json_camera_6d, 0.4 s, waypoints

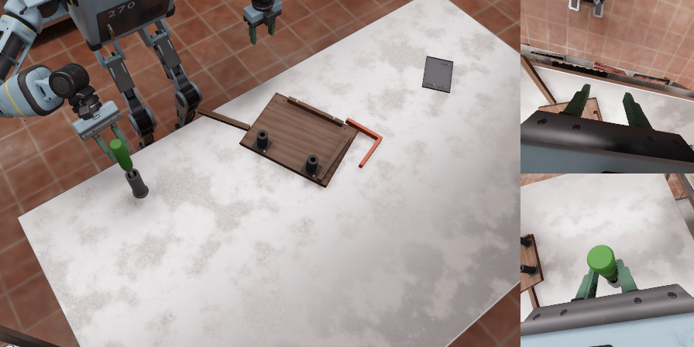R -361 -54 1137, 46 81 38, -75 58 -32, 33. L 6 -443 1421, -1 48 87, 81 -51 29, 60. Base. Camera 1961, 1 -48 -88
{"right": {"position": [-0.361, -0.054, 1.137], "rotation": [0.471, 0.140, -0.871, -0.754, 0.576, -0.316], "gripper": 0.033}, "left": {"position": [0.006, -0.443, 1.421], "rotation": [-0.584, -0.713, 0.389, 0.812, -0.507, 0.290], "gripper": 0.060}, "base": [0.000, 0.000, 0.000]}

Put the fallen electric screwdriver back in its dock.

{"right": {"position": [-0.362, -0.046, 1.152], "rotation": [0.473, 0.137, -0.870, -0.753, 0.575, -0.319], "gripper": 0.000}, "left": {"position": [0.006, -0.444, 1.421], "rotation": [-0.584, -0.713, 0.389, 0.812, -0.507, 0.290], "gripper": 0.060}, "base": [0.000, 0.000, 0.000]}
